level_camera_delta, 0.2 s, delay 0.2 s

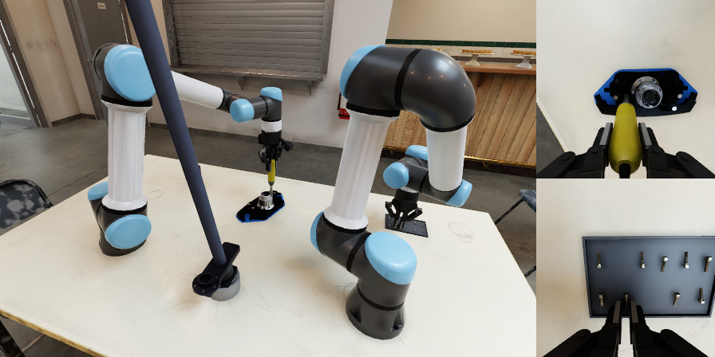R 498 649 855, 0 100 0, 94 0 -35, 8. L 18 499 1028, 2 100 1, -63 1 -77, 29. Camera 682, 0 48 88, 100 -1 0

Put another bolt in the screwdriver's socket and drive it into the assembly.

R500504500500500500501 L500505500501500500490
